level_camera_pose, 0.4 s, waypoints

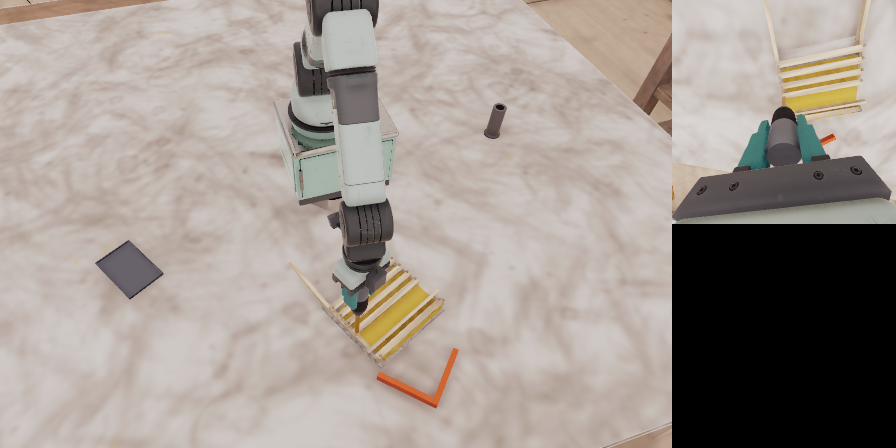R 45 814 478, -1 100 1, 74 0 67, 36. Camera 1010, 0 78 62, 100 0 0
R511703370499600501574500567036

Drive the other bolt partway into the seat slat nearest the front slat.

R511705370499600501575500567000
